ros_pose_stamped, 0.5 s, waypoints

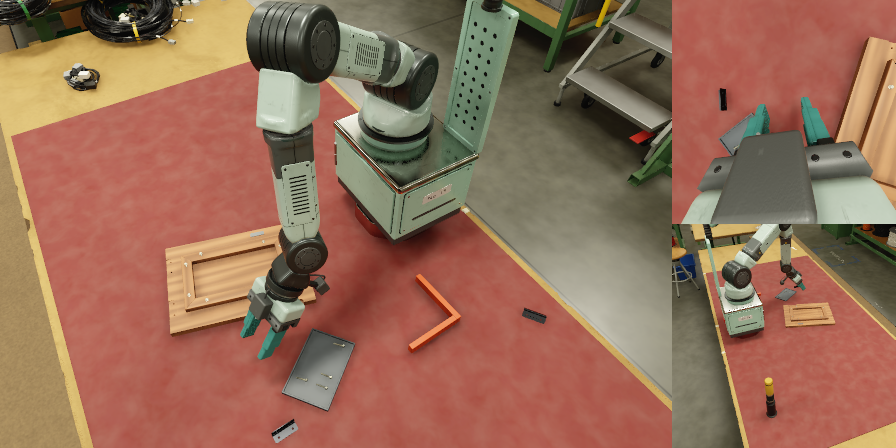R 458 197 849, 54 9 -84, 16 -99 0, 47. Camera 551 655 1690, -33 -57 -76, -86 51 -1
pose: {position: {x: 0.4582, y: 0.1971, z: 0.8486}, orientation: {x: -0.956, y: -0.080, z: -0.282, w: 0.022}}
gripper: {position: 0.0470}

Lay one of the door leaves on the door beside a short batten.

pose: {position: {x: 0.4897, y: 0.2572, z: 0.8376}, orientation: {x: -0.901, y: 0.272, z: -0.323, w: -0.097}}
gripper: {position: 0.0600}
